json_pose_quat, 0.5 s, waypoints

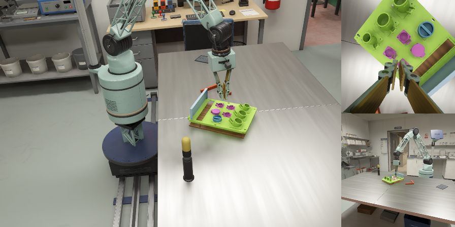R -24 -749 872, 2 -6 -100, -66 75 -6, 6. Base. Camera -1257 -1310 1708, 66 49 -57, 55 -83 -9
{"arm": {"position": [-0.024, -0.749, 0.872], "rotation": [0.001, -0.352, 0.936, -0.031], "gripper": 0.006}, "base": [0.000, 0.000, 0.000]}

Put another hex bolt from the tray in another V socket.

{"arm": {"position": [-0.113, -0.793, 0.865], "rotation": [0.002, -0.337, 0.937, -0.088], "gripper": 0.000}}
